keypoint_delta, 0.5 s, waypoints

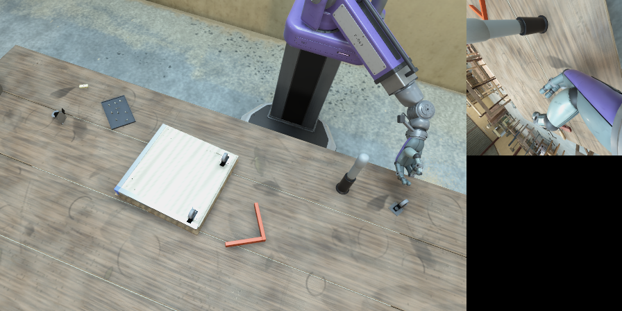R 626 950 537, -4 -15 -99, -29 95 -13, 42, tips 15 19 122, 24 76 123, 6 76 123, -8 31 78, -18 32 70. Base. Camera 1107, 5 85 53, 100 -5 0

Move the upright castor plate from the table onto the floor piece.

R538486487399514512460526510t500500500i500500500m500500500r500500500l501500500
